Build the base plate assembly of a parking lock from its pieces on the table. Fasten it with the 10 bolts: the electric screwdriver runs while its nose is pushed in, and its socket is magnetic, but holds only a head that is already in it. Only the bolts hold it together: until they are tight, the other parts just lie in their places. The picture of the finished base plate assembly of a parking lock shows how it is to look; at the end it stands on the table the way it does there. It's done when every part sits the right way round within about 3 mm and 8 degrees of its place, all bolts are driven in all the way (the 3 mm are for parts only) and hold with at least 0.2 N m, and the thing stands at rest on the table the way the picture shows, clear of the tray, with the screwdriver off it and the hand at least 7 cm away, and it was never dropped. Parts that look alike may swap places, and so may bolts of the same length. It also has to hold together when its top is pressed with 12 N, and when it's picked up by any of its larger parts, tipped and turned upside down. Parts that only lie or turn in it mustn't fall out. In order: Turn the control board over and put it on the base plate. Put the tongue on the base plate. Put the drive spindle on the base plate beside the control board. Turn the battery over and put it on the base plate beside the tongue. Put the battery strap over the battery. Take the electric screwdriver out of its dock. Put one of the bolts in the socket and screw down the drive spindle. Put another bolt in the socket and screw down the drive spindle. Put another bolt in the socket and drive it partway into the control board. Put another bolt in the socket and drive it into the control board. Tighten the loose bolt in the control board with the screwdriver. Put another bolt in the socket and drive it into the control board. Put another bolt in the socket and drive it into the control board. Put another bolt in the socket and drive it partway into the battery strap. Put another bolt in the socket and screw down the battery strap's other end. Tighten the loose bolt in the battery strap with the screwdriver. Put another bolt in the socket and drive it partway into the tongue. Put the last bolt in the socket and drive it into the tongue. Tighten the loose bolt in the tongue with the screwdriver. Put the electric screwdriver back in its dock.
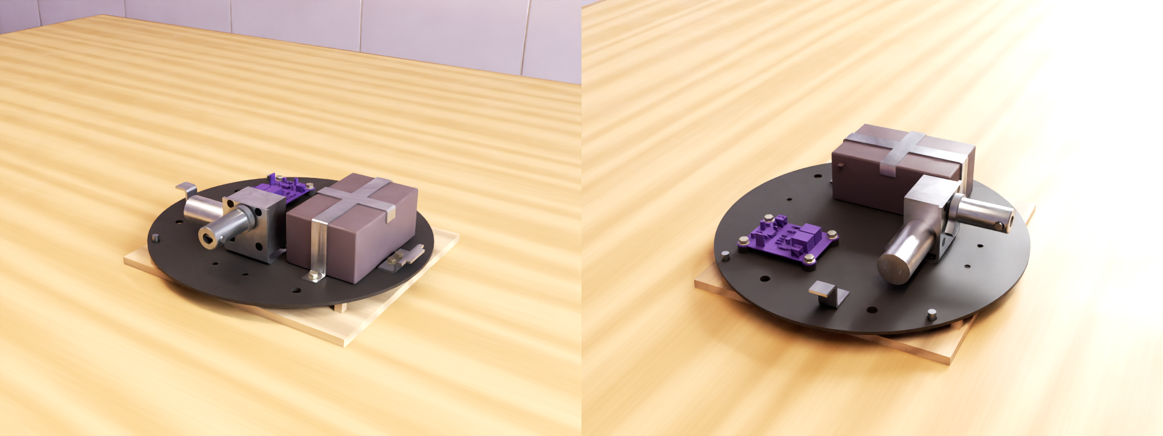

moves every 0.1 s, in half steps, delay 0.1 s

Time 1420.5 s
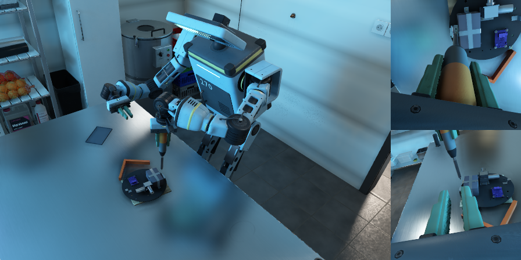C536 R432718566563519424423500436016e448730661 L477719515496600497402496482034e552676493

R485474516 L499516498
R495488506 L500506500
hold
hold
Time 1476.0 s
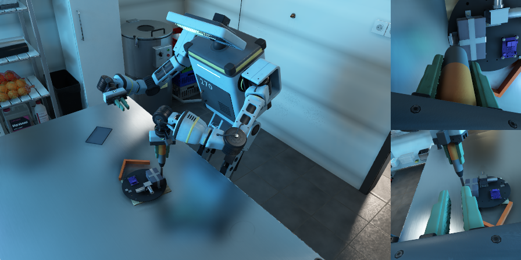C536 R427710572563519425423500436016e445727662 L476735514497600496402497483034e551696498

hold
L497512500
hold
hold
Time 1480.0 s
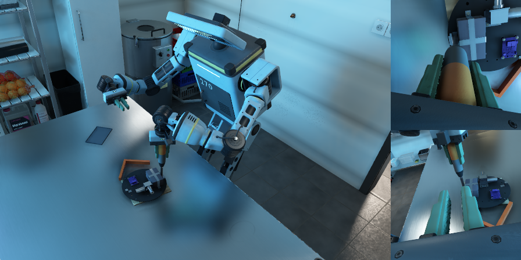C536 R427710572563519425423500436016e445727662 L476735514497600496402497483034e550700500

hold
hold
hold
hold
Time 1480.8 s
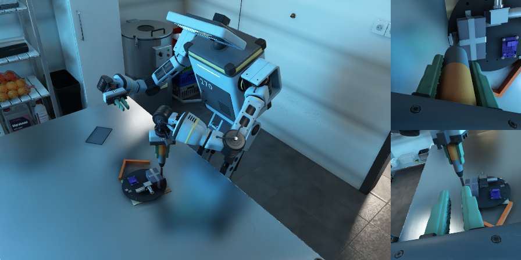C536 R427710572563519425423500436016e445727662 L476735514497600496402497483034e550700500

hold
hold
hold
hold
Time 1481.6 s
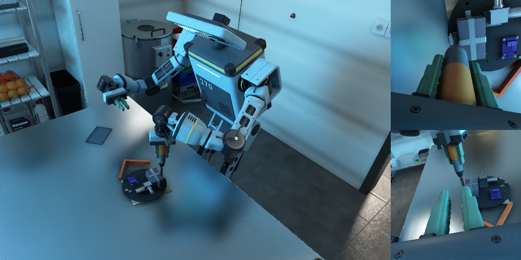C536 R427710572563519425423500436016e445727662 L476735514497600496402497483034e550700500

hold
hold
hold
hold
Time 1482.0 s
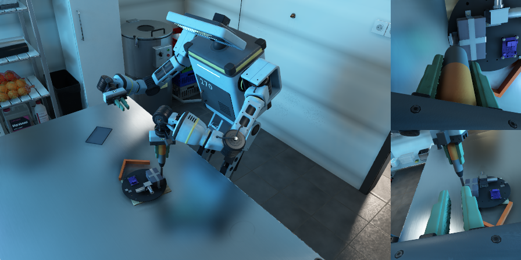C536 R427710572563519425423500436016e445727662 L476735514497600496402497483034e550700500

hold
hold
hold
hold
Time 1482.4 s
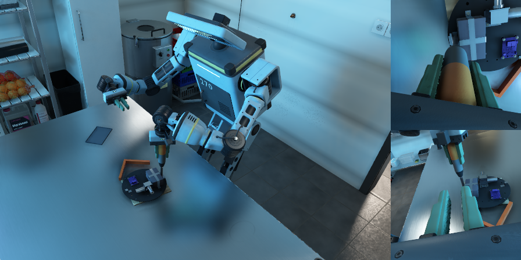C536 R427710572563519425423500436016e445727662 L476735514497600496402497483034e550700500

hold
hold
hold
hold
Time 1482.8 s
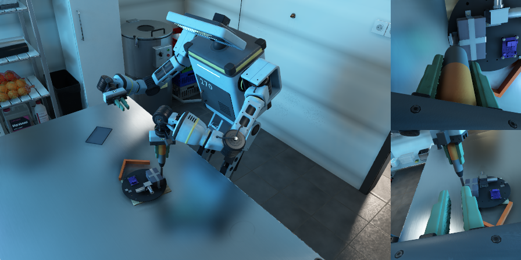C536 R427710572563519425423500436016e445727662 L476735514497600496402497483034e550700500

hold
hold
hold
hold
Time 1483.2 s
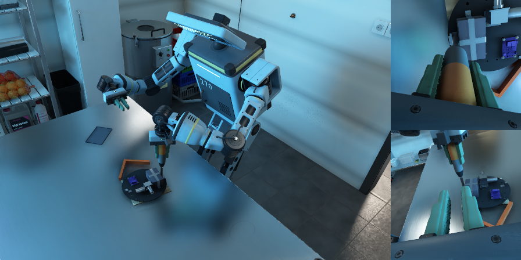C536 R427710572563519425423500436016e445727662 L476735514497600496402497483034e550700500

hold
hold
L499510498
L500506500
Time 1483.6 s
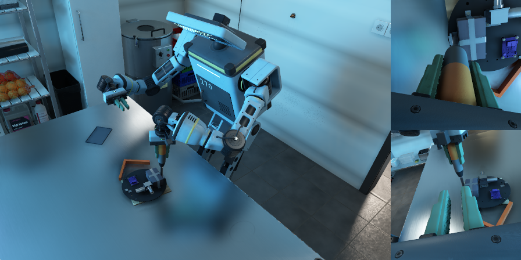C536 R427710572563519425423500436016e445727662 L476735514497600496402497483034e550700500

L500502500e505492494
L498498501
L498496501e504484492
L498498501
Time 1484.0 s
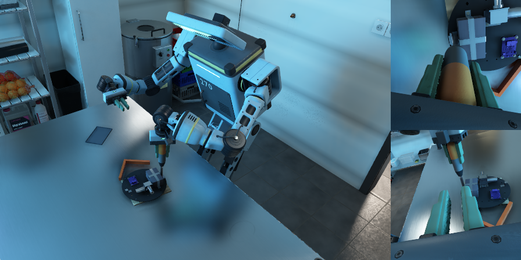C536 R427710571563519425423500436016e445727662 L476734514497600496402497483034e551698499

hold
hold
hold
hold
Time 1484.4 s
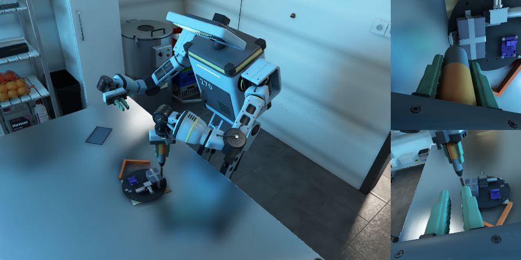C536 R427710571563519425423500436016e445727662 L476734514497600496402497483034e551697498

hold
hold
hold
hold
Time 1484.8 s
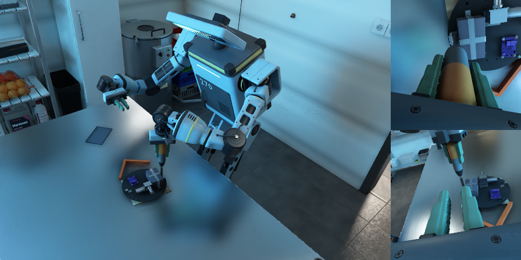C536 R427710571563519425423500436016e445727662 L476734514497600496402497483034e551697498

hold
hold
L498496501
L498494501e502488493
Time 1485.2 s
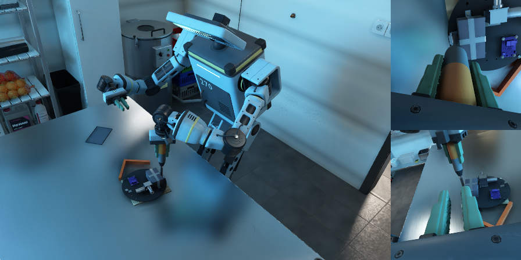C536 R427710571563519425423500436016e445727662 L476734514497600496402497483034e551697498

L498490501e504480489
L500488500
L501488502
L500492500e502492496
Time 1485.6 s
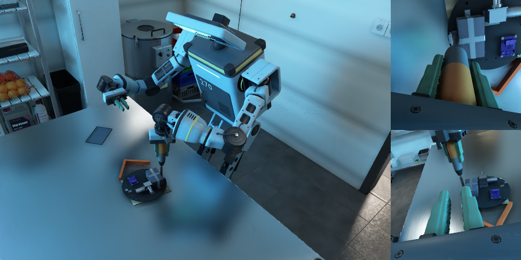C536 R427710571563519425423500436016e445727662 L476733514497600496402497483034e551694497

hold
hold
hold
hold
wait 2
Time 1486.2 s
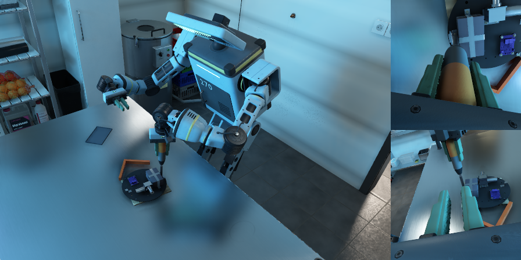C536 R427710571563519425423500436016e445727662 L476732514497600497402496483034e551693497

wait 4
L500492500
L500484500
L500474500e501476494
L500466500e500464490
L502470499
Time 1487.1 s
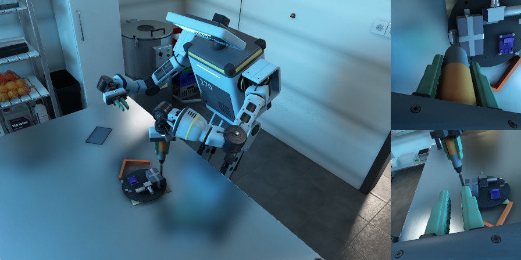C536 R427710571563519425423500436016e445727662 L476730514497600497402496483034e551691496

L501480502
L501486502
L500494500
hold
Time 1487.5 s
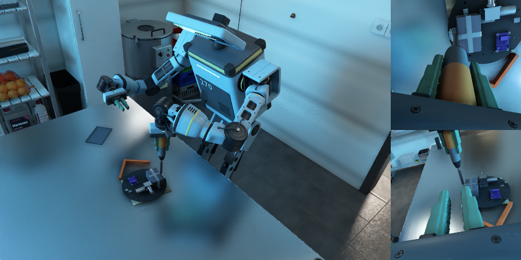C536 R427710571563519425423500436016e445727662 L476724514496600497402496483034e551687495

hold
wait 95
L500498503
L498498507
L497498510
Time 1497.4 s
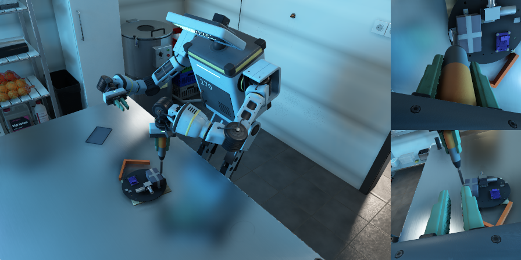C536 R427710571563519425423500436016e445727662 L476724514497600497402496483034e550687495

L498500511
L499500508502500499500
hold
hold
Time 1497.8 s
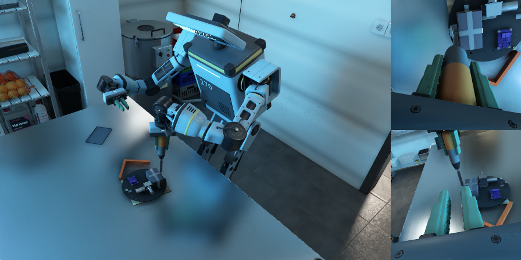C536 R427710571563519425423500436016e445727662 L476725516497600497402496483034e549687496

hold
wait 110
L498504501
L498516501
L497528500
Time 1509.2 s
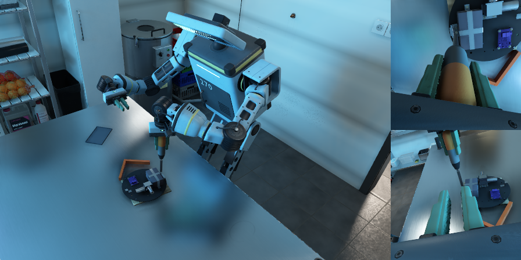C536 R427710571563519425423500436016e445727662 L476725516497600497402497483034e549688496

L498532497
L498526497
L499516498
L498506501
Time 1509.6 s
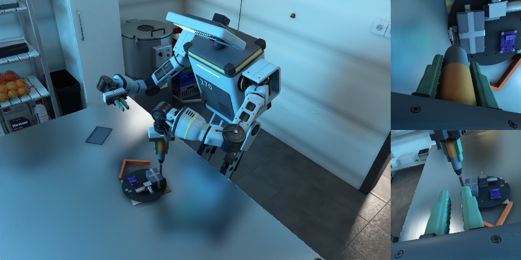C536 R427710571563519425423500436016e445727662 L475732516497600497402497483034e550691497

hold
L500498500
hold
hold
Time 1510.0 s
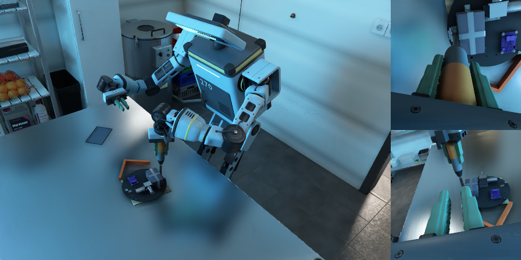C536 R427710571563519425423500436016e445727662 L475733516497600497402497483034e550691497

hold
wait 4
L500502500
L500508500
L500512500
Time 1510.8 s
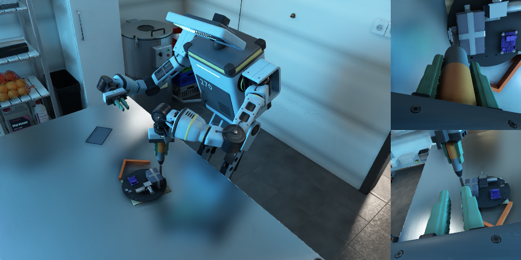C536 R427710571563519425423500436016e445727662 L475733516497600497402497483034e550691497

L500514500
hold
hold
L500510500
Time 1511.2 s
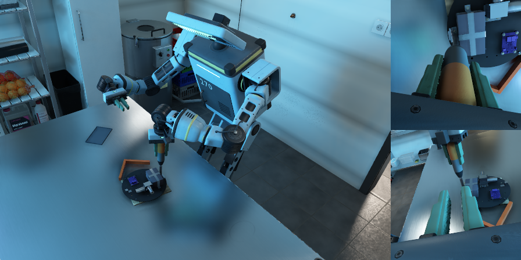C536 R427710572563519425423500436016e445727662 L475734516497600497402497483034e550692497

L500512500
L500512500
L500512500
hold
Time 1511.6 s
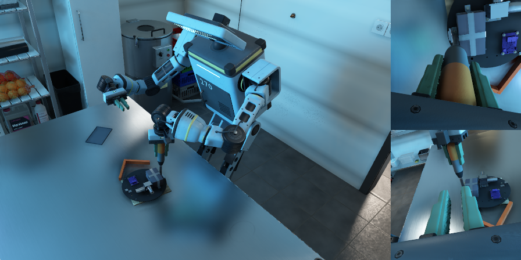C536 R427710572563519425423500436016e445727662 L475734516497600497402497483034e550692497

hold
L500512500
hold
hold
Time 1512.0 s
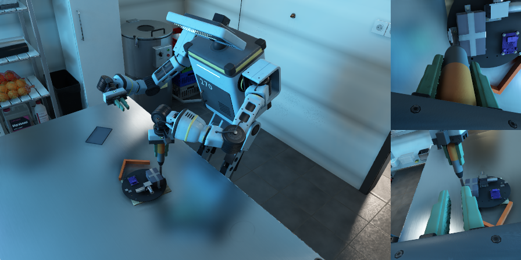C536 R427710572563519425423500436016e445727662 L475734516497600497402497483034e550692497

hold
L500512500
hold
hold
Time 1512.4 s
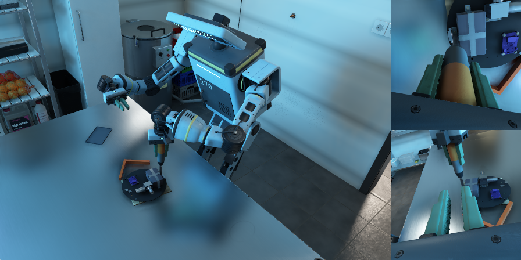C536 R427710572563519425423500436016e445727662 L475735516497600497402497483034e550692497

L500512500
hold
L500512500
hold
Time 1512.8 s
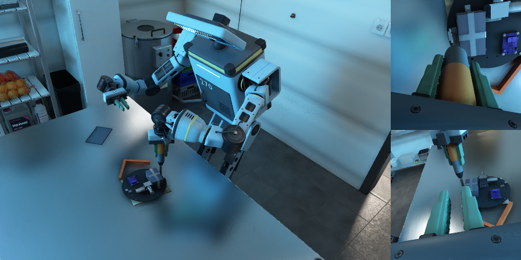C536 R427710572563519425423500436016e445727662 L475735516497600497402497483034e550692497

hold
hold
hold
L500514500
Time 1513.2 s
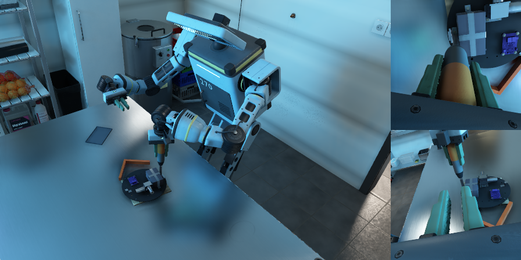C536 R427710572563519425423500436016e445727662 L475735516497600497402497483034e550692497

L500512500
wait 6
L500514500
hold
L500512500
hold
hold
hold
hold
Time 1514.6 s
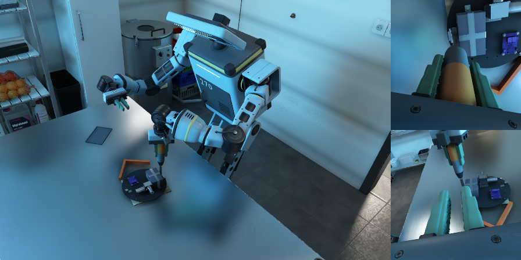C536 R427710572563519425423500436016e445727662 L475735516497600497402497483034e550692497

hold
Le499570528
hold
hold
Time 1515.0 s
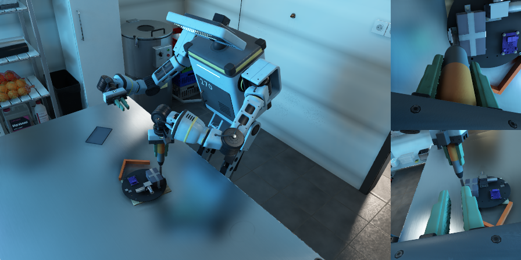C536 R427710572563519425423500436016e445727662 L475735516497600497402497483034e549697499

L500512497501500502500
L500512500
hold
hold
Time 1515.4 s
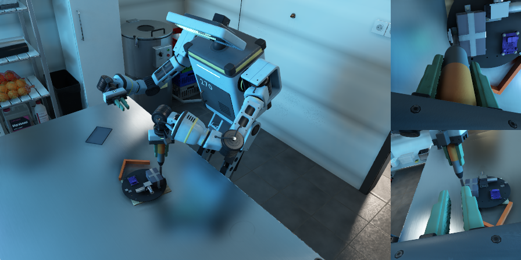C536 R427710572563519425423500436016e445727662 L475735516497600497402497483034e549700501

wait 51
L500508500
L500504500e505492496
L500498500
L500496500e504484492
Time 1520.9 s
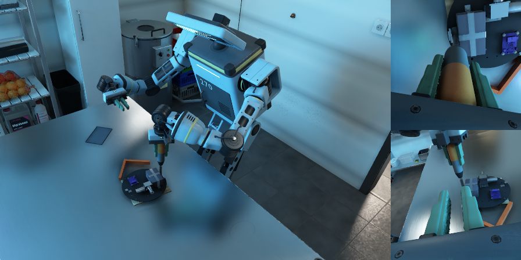C536 R427710572563519425423500436016e445727662 L475734516497600497402497483034e549699500

L500500500
hold
hold
hold
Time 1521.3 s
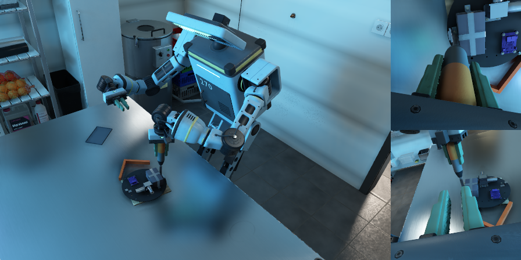C536 R427710571563519425423500436016e445727662 L475734516497600497402497483034e549697499

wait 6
L500498500e502494496
L500496500
L500494500e502484493
L500490500
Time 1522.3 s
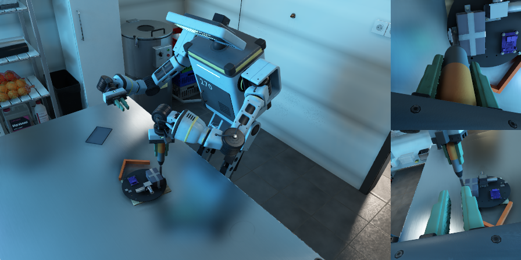C536 R427710571563519425423500436016e445727662 L475734516497600497402496483034e550697499

L500488500e501482492
L500488500
hold
hold
